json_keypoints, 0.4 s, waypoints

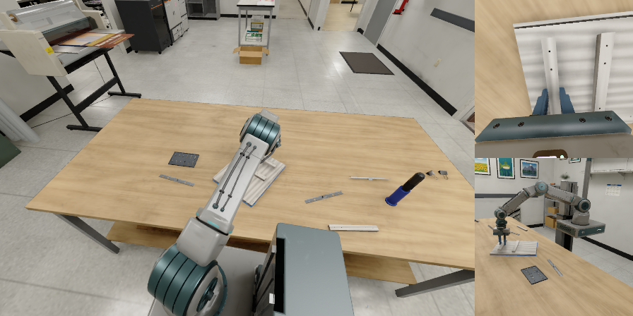R -61 -648 40, 0 1 -100, 49 87 1, 21. Base. Head -80 47. Camera -63 71 786, 12 -67 -73, -98 -17 0
{"arm": {"points": [-61.1, -649.1, 160.0, -70.6, -666.2, 39.9, -50.6, -630.5, 40.2]}, "base": [0.0, 0.0, 0.000], "head": [-1.395, 0.816]}

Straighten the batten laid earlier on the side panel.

{"arm": {"points": [-61.7, -649.0, 154.4, -66.2, -657.0, 34.3, -56.4, -639.6, 34.5]}, "base": [0.1, 0.0, 0.001], "head": [-1.389, 0.816]}
